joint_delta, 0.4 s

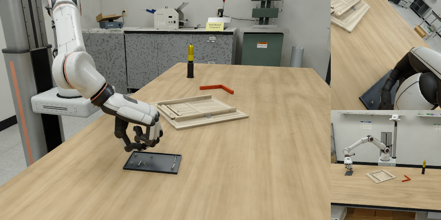R joints 54 47 69 25 77 -125, 585 -454 786, 8 3 -100, 88 46 9, 0, tips 24 57 154, 27 74 156, 9 62 94, -14 59 83, -30 58 75. Torso joints 380. Base. Camera 854 -1109 1167, -27 90 -34, 96 29 -1

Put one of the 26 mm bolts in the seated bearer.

R500500498497504502500t501502499i500497499m500500500r500500499l500500500 B500500500
